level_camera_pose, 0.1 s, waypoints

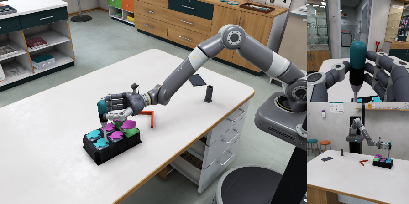R -196 657 868, -87 0 -50, -50 0 87, 29, tips 0 -28 175, 30 24 177, 0 24 178, -30 24 178. Base. Camera 915, 1 57 82, 100 -1 0
R451664467413500450450500587029t500500500i500500500m500500500r500500500 B500500500

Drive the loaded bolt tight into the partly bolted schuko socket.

R452666467413500450450500587015t500524491i500487496m500486495r500486495
